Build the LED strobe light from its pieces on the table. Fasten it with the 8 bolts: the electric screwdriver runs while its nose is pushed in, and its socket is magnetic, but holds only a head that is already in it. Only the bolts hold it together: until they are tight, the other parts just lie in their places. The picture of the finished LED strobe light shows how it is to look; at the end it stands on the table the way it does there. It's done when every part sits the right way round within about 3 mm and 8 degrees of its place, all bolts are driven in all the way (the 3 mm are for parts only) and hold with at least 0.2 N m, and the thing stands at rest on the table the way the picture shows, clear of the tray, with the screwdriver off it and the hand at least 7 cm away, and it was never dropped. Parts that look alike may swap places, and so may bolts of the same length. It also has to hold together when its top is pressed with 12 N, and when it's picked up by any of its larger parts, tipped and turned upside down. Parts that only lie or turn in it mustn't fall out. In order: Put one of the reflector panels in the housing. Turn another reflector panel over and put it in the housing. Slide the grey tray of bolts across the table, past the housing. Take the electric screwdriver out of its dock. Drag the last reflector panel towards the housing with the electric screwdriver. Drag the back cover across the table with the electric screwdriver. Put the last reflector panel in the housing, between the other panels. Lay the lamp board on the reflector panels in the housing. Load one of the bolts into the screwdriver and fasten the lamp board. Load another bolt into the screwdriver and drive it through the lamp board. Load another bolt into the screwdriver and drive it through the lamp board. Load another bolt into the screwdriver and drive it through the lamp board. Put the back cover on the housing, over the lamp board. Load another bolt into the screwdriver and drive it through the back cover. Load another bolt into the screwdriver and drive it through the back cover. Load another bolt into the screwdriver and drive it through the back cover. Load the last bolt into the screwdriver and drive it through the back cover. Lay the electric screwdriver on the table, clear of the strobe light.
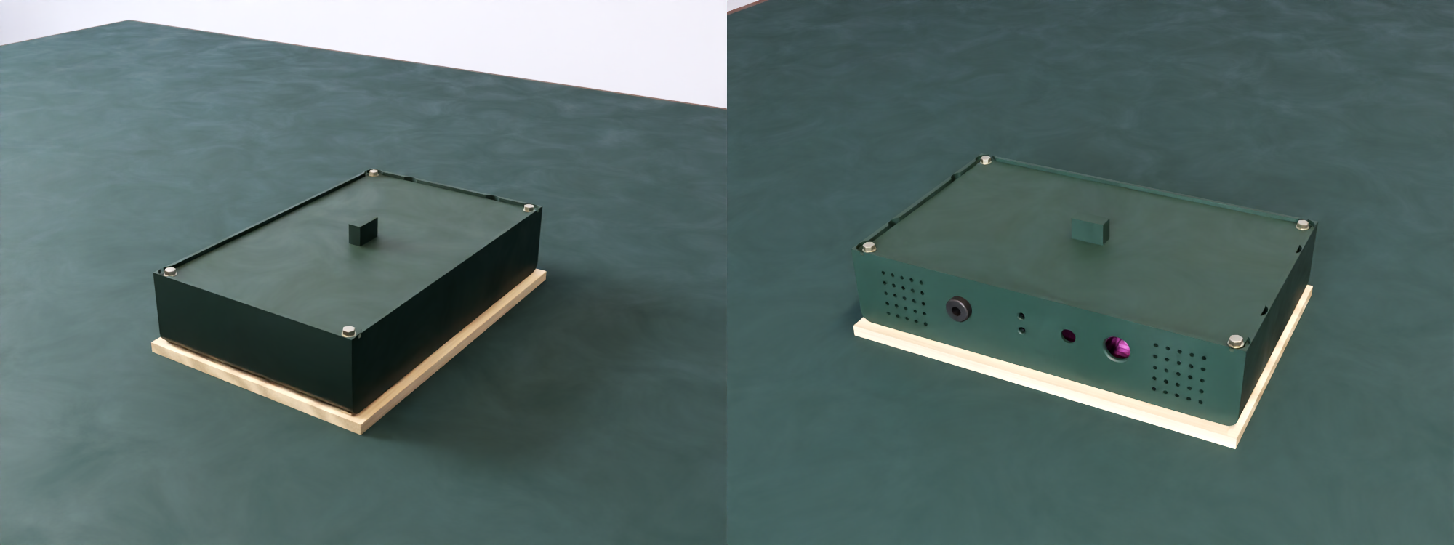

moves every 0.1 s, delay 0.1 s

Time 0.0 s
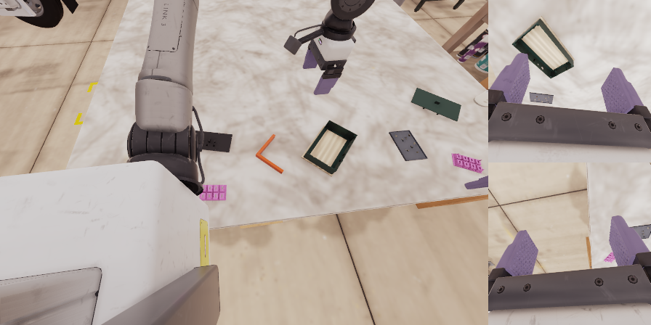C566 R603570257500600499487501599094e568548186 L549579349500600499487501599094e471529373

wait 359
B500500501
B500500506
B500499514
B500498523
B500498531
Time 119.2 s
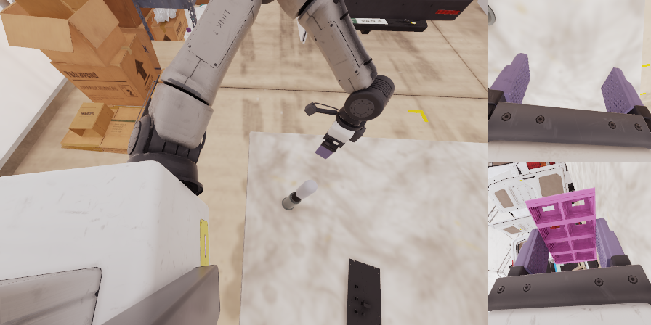C566 R633597154592522531479597491060e525575091 L568613318499600499561501579094e510525357

R474510454510517524500
R469509456510517525500
R464507460509516526500
R460505465508516526500
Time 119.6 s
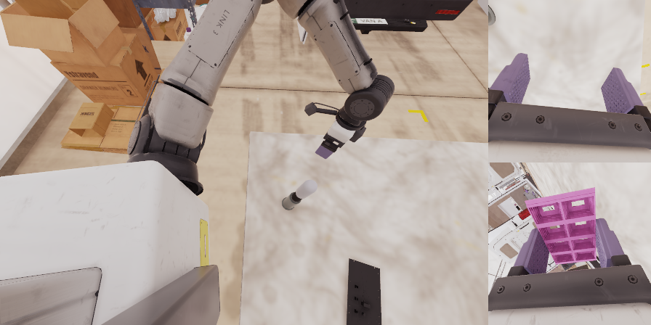C566 R622601134585551514447584515060e513569085 L568613318499600499561501579094e510525357

R455503471508515526500
R452500475507515526500
R449496479505514527500
R448493484504513527500
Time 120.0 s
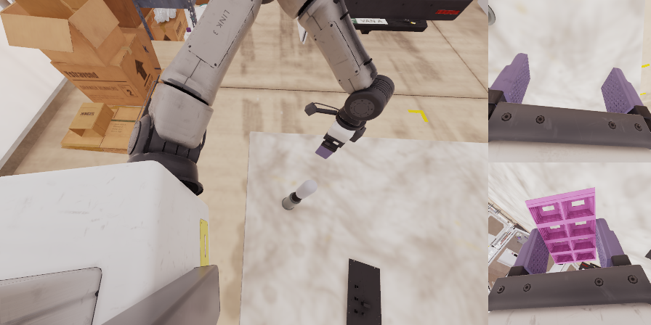C566 R600602119558581504425552540060e499568080 L568613318499600499561501579094e510525357

R447489489503511526500
R447486493502510525500
R449483496501509525500
R454483498500508523500
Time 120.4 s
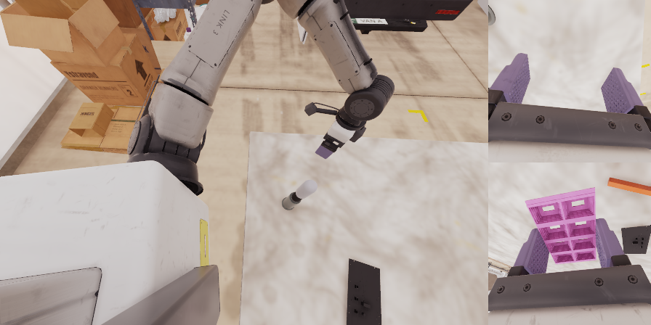C566 R579598115529596501419524553060e494567079 L568613318499600499561501579094e510525357

R463486499500506518500
R475491500500504513500
R487495500500503507500
R496498500
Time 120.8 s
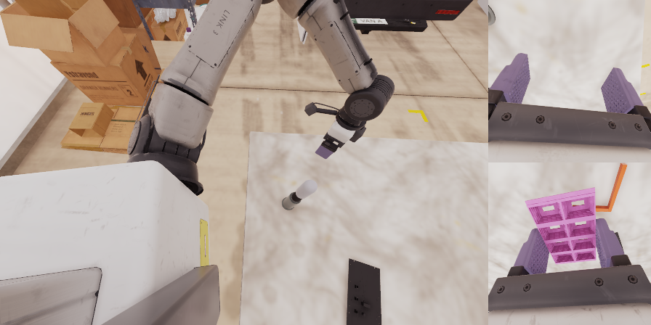C566 R563592115502600500420501560060e492567079 L568613318499600499561501579094e510525357

R500500500499500501500
hold
R501500500500500500500
hold
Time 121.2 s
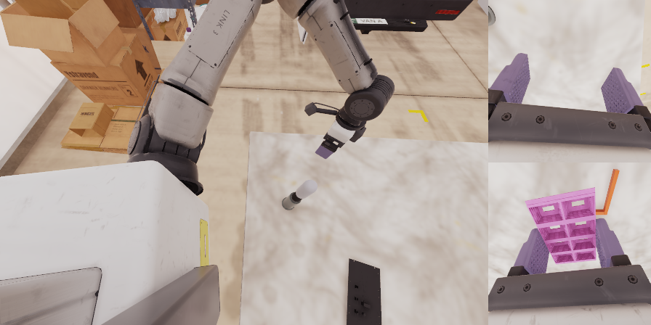C566 R562592115499600500421500561060e492567079 L568613318499600499561501579094e510525357

hold
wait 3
R500500501
R502502505
R505505510
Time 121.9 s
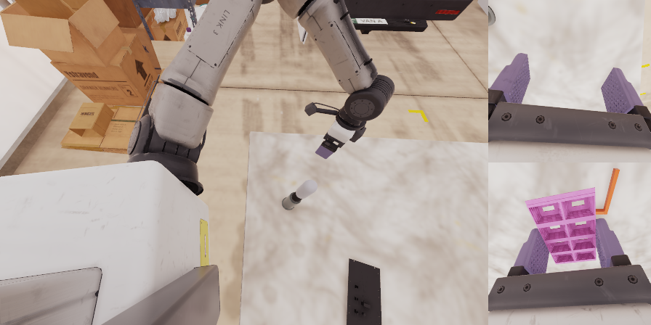C566 R562592116499600500421500561060e493567079 L568613317499600499561501579094e510525357

R508508519
R512511527
R515513533
R517513536e531495509
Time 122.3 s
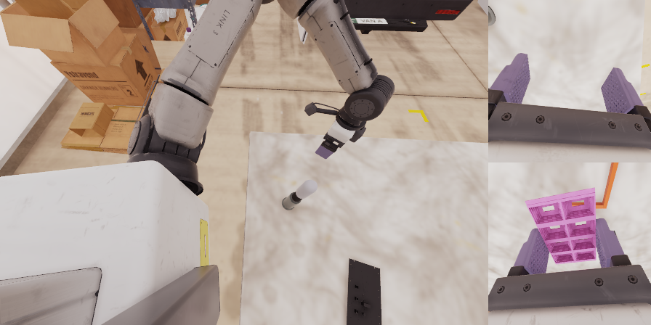C566 R566596124499600500421500561060e498566080 L568613317499600499561501579094e510525357

R517513538
R517514538
R517515538e535497515
R517515539 Le497503501
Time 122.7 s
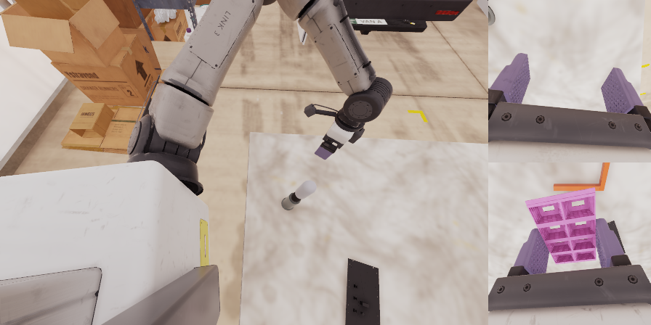C566 R573603141499600499421500561060e513566085 L568614318499600499561501579094e510526357

R518515539e535498519
R516516538
R517512537
R516513534
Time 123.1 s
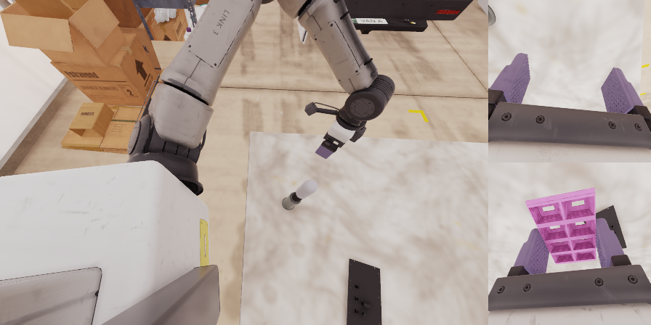C566 R581609159499600499421500561060e532565095 L568613317499600499561501579094e510525357

R512510528
R507507520
R504505511
R502502504
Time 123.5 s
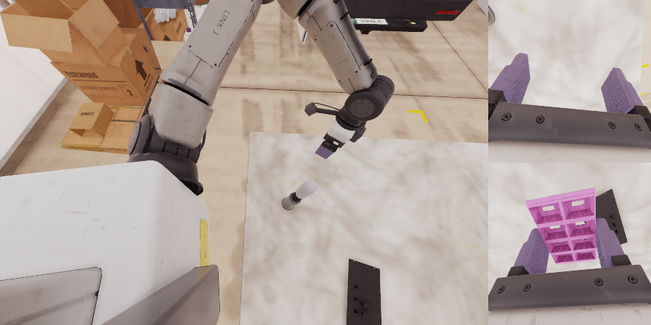C565 R585612168499600499421500561060e539566100 L568613318499600499561501579094e510525357

hold
hold
hold
R500500500
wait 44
R500500502499497501500 L500499499500503498500
R499500505497493502500 L500498498501506495500
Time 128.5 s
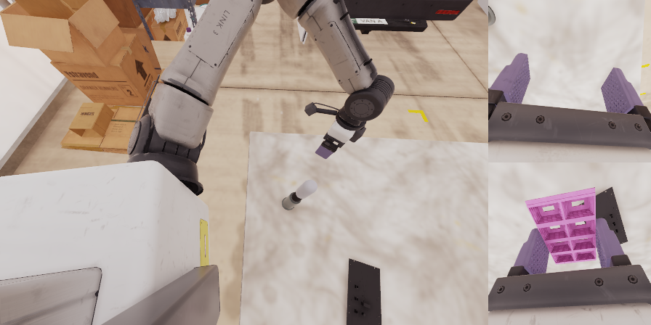C566 R585613168499600499421500561060e540566101 L568613318499600499561501579094e510525357

R498500511495485503500 L500495496501512490500
R497499516493478505500e519493519 L500493494501519486500
R497499519490473507500 L501491492501523483500e482500510
R498499520489470507500e524493529 L502490491501525481500
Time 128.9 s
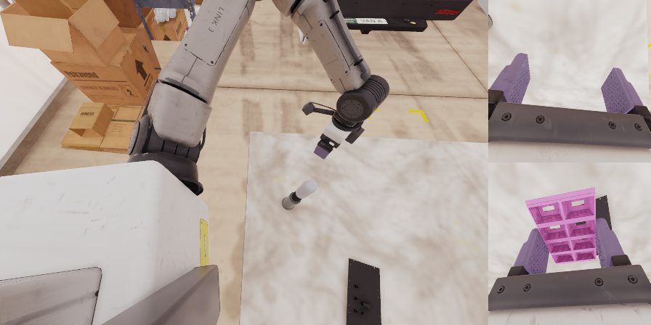C566 R585613172495600492410499543060e545565106 L568611316513599499574491567094e506525359

R498499520489469507500 L501490490502527480500e478508515
R498496519488470506500 L500488488502527479500
R500498520488470504500e520485532 L500489488501526480500
R500500520487469503500e517481533 L499491489501526481500
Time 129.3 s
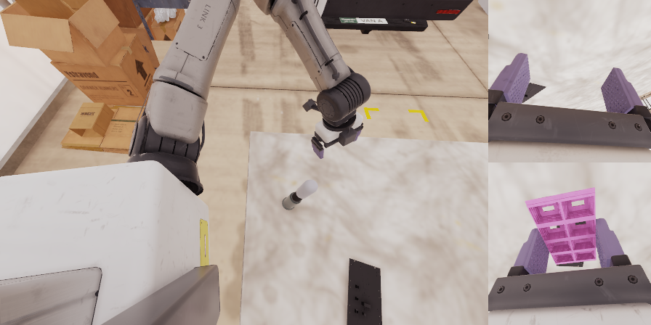C566 R584611180493596473400493500060e555561119 L568606311540591491587465534094e497526365

R500496520487469501500e514473534 L499488489501526480500
R501496520487470499500e512468535 L499488489501526480500
R503496521487470498500e510472535 L499488488501526480500
R504496522487469497500 L499489487501526480500
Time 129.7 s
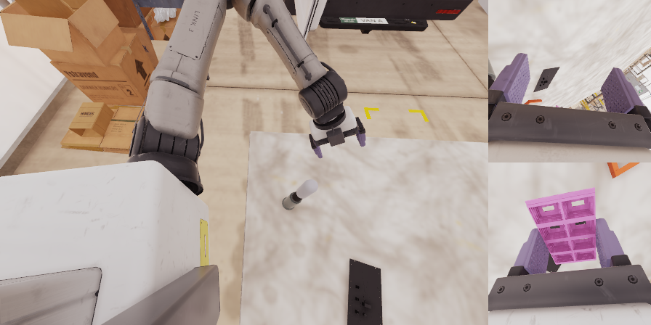C566 R585610189508589455410487458060e561550134 L568601306558577474580440500094e488534372

R503497522488469495500 L498489487502526480500
R502496523489469494500 L497488487502527480500
R502497524490469492500e504488524 L497489487501527480500
R503496525491469491500 L497489488501526480500
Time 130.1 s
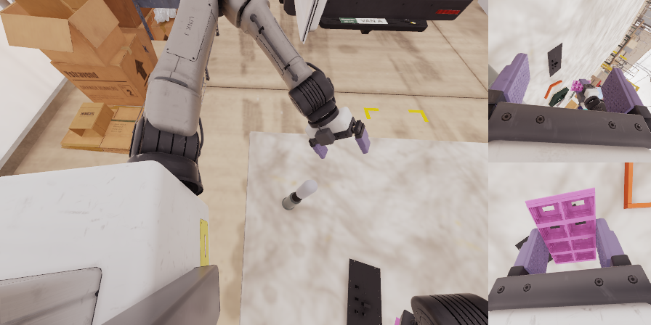C566 R587608198536578449437481425060e565544146 L567596301563560451553420471094e483537374

R503496525492469490500 L496488488501526480500
R503496525493470489500 L495489487501526480500
R503496526494470489500 L498491484501525481500
R503495527495469488500e500497506 L500495479501523483500
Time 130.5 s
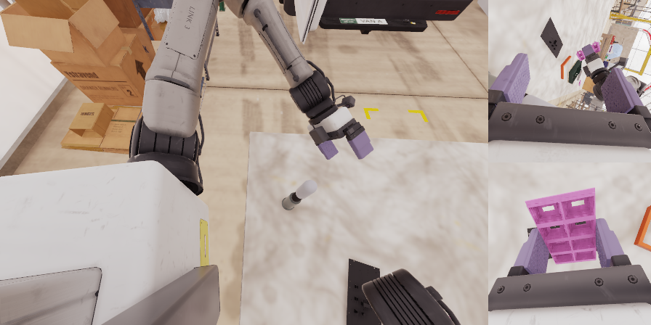C566 R588607209567565464473476407060e565540155 L565592295555542428512411457094e485529370

R502495527497469487500 L504500476501516488500
R501497527499469487500 L508505476500508494500
R499497528500469487500 L507505483
R498496527501470488500 L504503493500500500500
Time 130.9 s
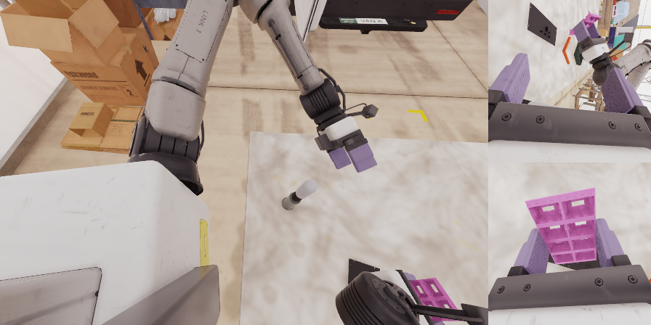C566 R589605221587549497513472405060e565538157 L567591286543534416485412456094e494531368

R497497519502479492500
L500500500
hold
R501500500500500500500
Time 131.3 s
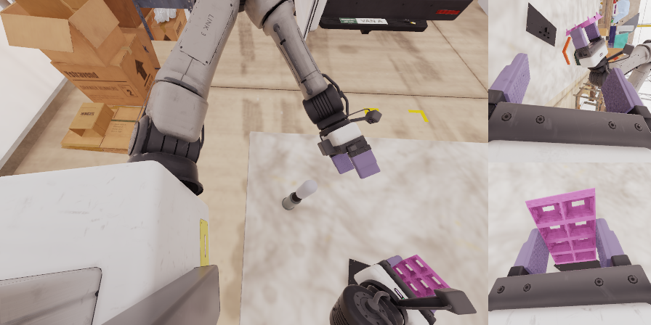C566 R588604229589539525537471412060e565538156 L568592284543534416485412456094e497533368

R501500500
hold
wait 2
R500499501500499499500
R499498511502488495500e502513488
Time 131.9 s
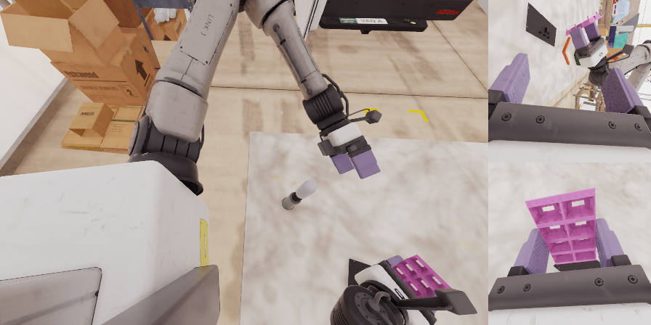C566 R588604229589539525537470412060e565538156 L568592284543534416485412456094e496533368

R497497522504476491500e503526475
R496497527506470489500e501532470
R496497528508469489500
R495496528509468490500
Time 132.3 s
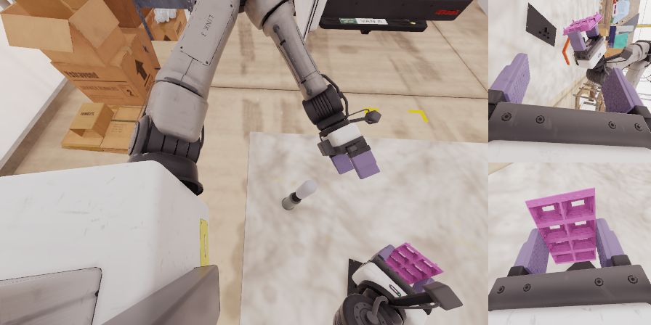C566 R587603237582527551558470424060e566547148 L568592284543534416485412456094e496533368

R494495528510468491500
R494495527511468492500
R493496525511469493500
R493497519509474495500
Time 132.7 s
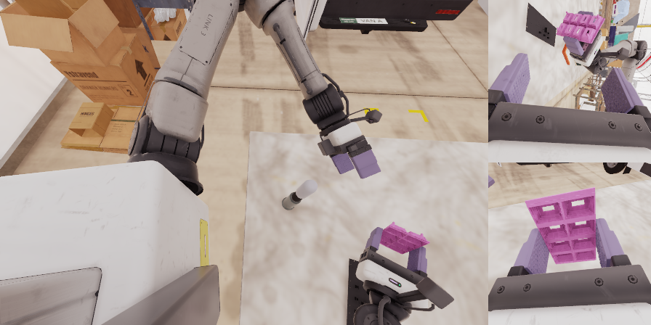C566 R585600250552508585582469452060e565558140 L568592284543534416485412456094e496533368

R495499513507481497500
R496498510506485498500
R496498510506486499500e496537497
R497498510507486499500
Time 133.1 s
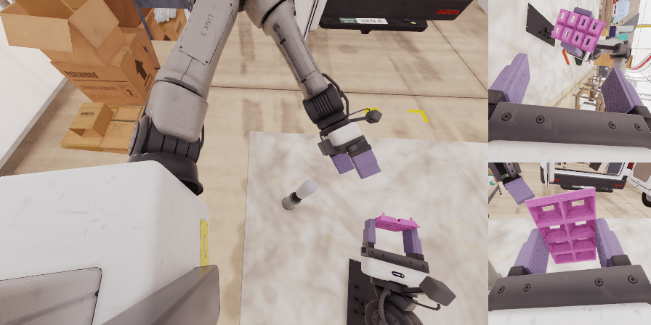C566 R583599257523495597592469476060e564574136 L568592284543534416485412456094e496533368

R497499511507485499500
R496498512507483500500
R496498513507482500500
R495497516509478500500
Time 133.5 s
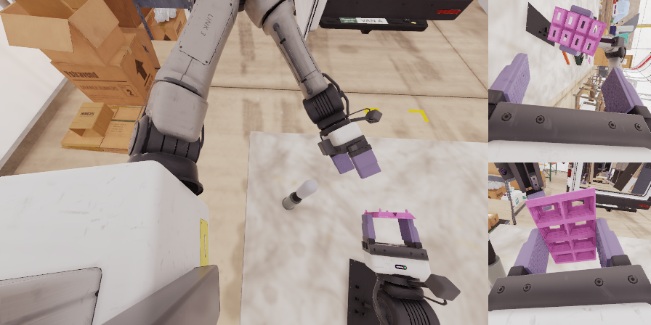C566 R581598261501484599595470494060e566577140 L568592284543534416485412456094e496533368

R493496518511474501500
R493496517510474501500
R495497513508479501500
R497498507505487501500 L500500500
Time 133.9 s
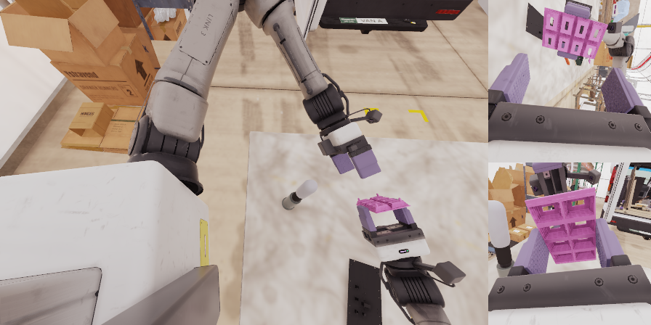C565 R579597268467471590592469523060e570572158 L568592284543534417485412456094e496533368

R498500503503494501500
R499500501
hold
hold
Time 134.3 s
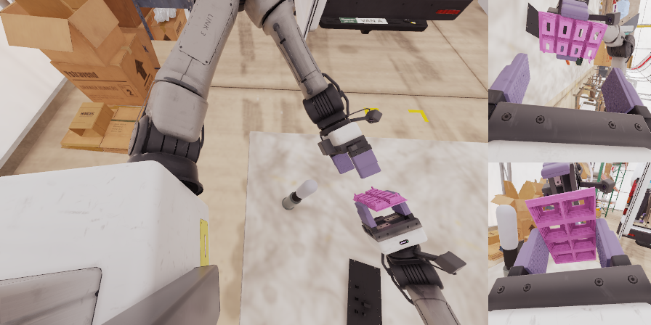C566 R578596270456466583589468533060e571574165 L568592284543534416485412456094e496532368

hold
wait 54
L501501498
L503502494
L506504489
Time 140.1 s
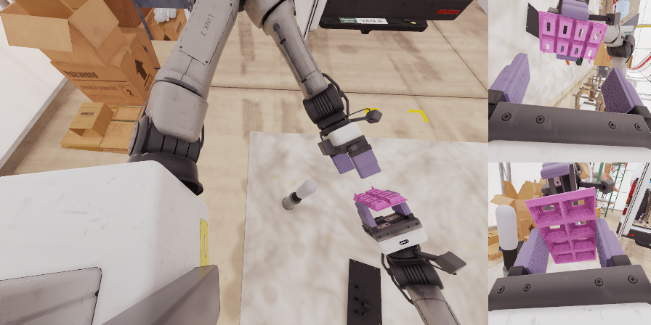C566 R578596270457466583589468533060e571574165 L568592284543534416485412456094e497533368

L510506483
L512508479
L511508480499500501500
L508507484
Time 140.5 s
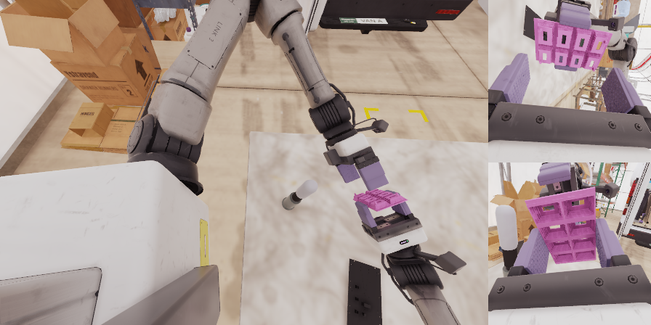C566 R578596270457466583589468533060e571574165 L572594277543534417485412456094e504538367

L505504489
L503503493
L502502496
L501501497
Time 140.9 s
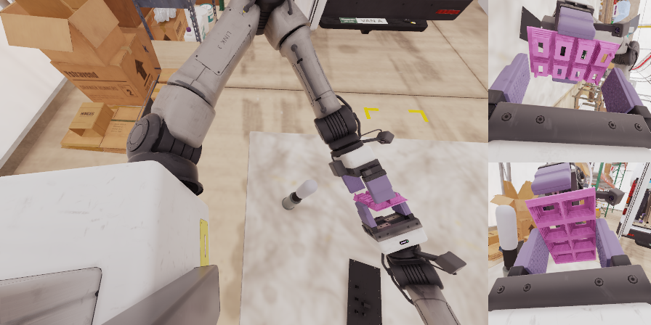C566 R578596270457466583589468533060e571574165 L574596272543534416486411456094e509543366

hold
L500500500
hold
hold
hold
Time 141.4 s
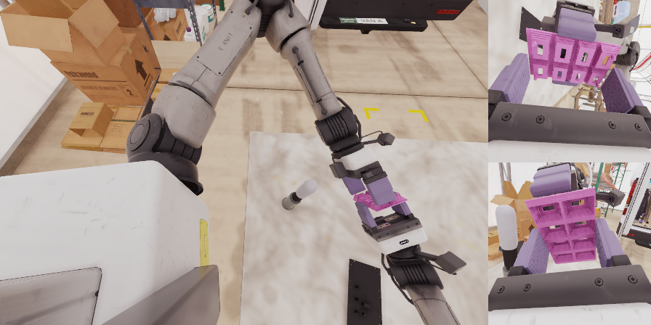C566 R578596270457466583589468533060e571574165 L575597271543534416486411457094e509544366

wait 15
L500500500500501500495
hold
hold
hold
hold
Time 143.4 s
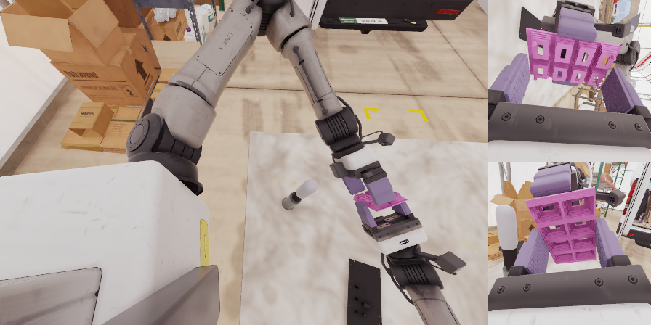C566 R578596270457466583589468533060e571574165 L575597271542534416485411457093e510543365

L500500500500500500495
hold
L500500500500500500495
hold
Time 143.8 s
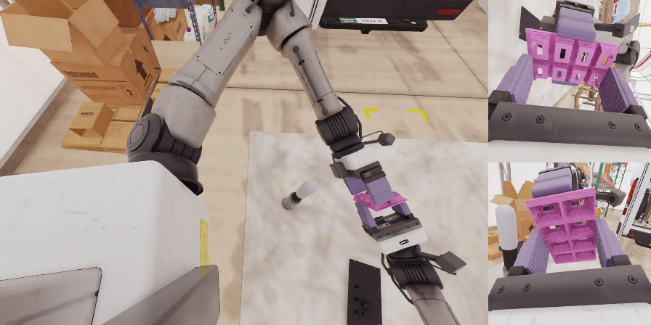C566 R578596270457466583589468533060e571574165 L575597271542534416485411457085e510543365

L500500500500500500495
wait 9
R500500500500500500516
hold
hold
hold
hold
hold
hold
hold
hold
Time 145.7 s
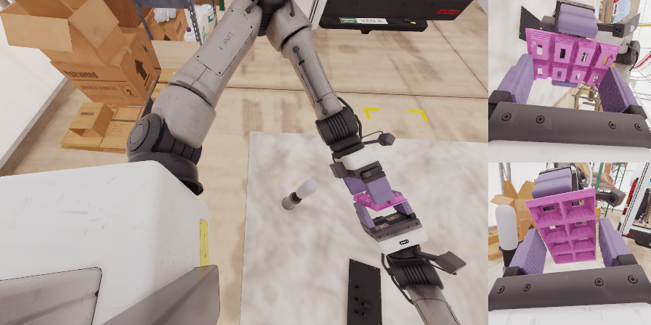C566 R578596270457466583589468533076e571574165 L575597271542534416485411457085e510543365

hold
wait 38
R502501497 L498499503
R505503492 L496497507
R509506483 L494495511
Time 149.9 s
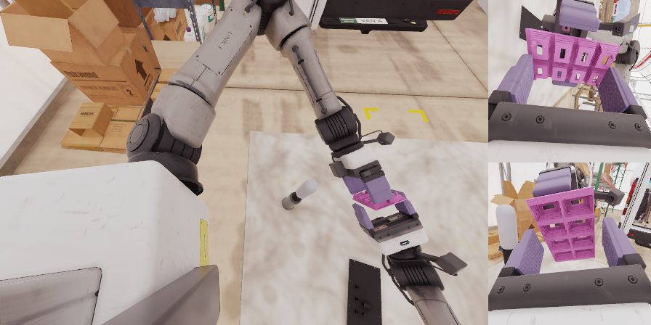C566 R579597269457466583589468533076e571574164 L574596272542534416485411457085e509543366

R512509475 L492495515
R514507471 L492494516
R515502471 L493494516
R512485479 L495496511
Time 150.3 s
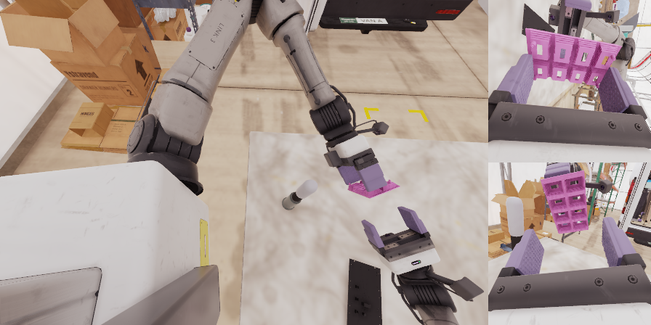C566 R584599259457466583589468533076e570574159 L571594278542534416485411457085e503538367

R505467490 L497498505
R501454498e498468490 L499499502
R499451500
R499451499
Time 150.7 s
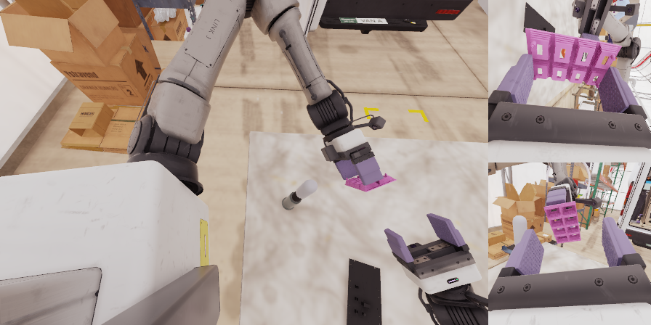C566 R586585254457466583589468533076e570566153 L570593281542534416485411457085e500535368

R499453498
R499453499
R499454500
R500461501
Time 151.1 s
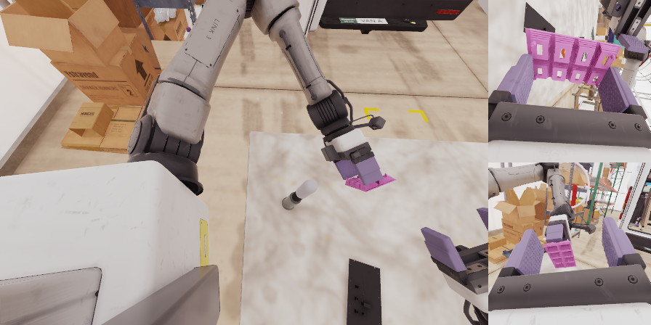C566 R586565254457466583589468533076e568554149 L570593281542534416485411457085e500535368

R500471500
R500482500e497488500
R500491500
hold
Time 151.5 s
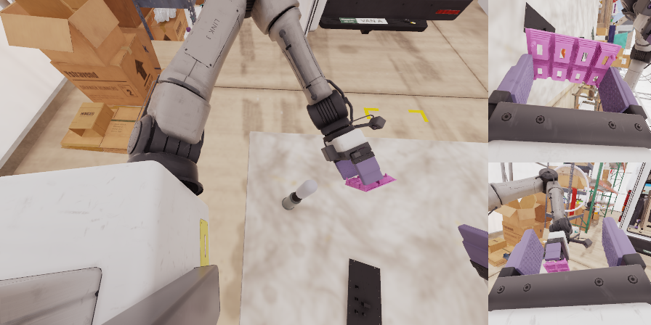C566 R586553254457466583589468533076e566546148 L570593281542534416485411457085e500535368

hold
hold
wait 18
B500500498
B500500495
